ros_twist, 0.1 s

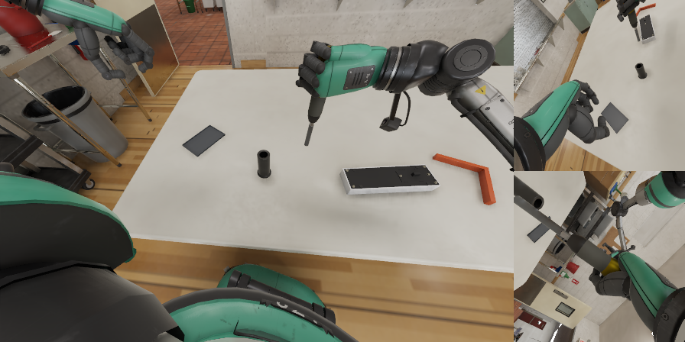R 522 76 318, 64 77 -6, -77 64 -7, 0, tips 35 63 103, 20 36 71, 5 35 70, -9 31 65, -22 30 63. L 409 411 317, 0 0 -100, -77 64 0, 15, tips 18 -26 107, 18 -68 108, 6 -44 74, -9 -41 66, -21 -39 59. Base. Head 20 46. Camera 146 28 487, 52 24 -82, 34 -94 -6

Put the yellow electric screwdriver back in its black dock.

right_twist: {linear: {x: 0.000, y: 0.000, z: 0.000}, angular: {x: 0.01, y: 0.05, z: 0.01}}
right_gripper: {position: 0.000}
right_thumb: {thumb_x: 0.000, thumb_y: 0.000, thumb_z: 0.000}
right_index: {index_x: 0.000, index_y: 0.000, index_z: 0.000}
right_middle: {middle_x: 0.000, middle_y: 0.000, middle_z: 0.000}
right_ring: {ring_x: 0.000, ring_y: 0.000, ring_z: 0.000}
right_little: {little_x: 0.000, little_y: 0.000, little_z: 0.000}
left_twist: {linear: {x: 0.000, y: 0.000, z: 0.000}, angular: {x: 0.00, y: 0.00, z: 0.00}}
left_gripper: {position: 0.015}
left_thumb: {thumb_x: 0.000, thumb_y: 0.000, thumb_z: 0.000}
left_index: {index_x: 0.000, index_y: 0.000, index_z: 0.000}
left_middle: {middle_x: 0.000, middle_y: 0.000, middle_z: 0.000}
left_ring: {ring_x: 0.000, ring_y: 0.000, ring_z: 0.000}
left_little: {little_x: 0.000, little_y: 0.000, little_z: 0.000}
cmd_vel: {linear: {x: 0.000, y: 0.000}, angular: {z: 0.53}}
head: {pan: 0.00, tilt: 0.00}
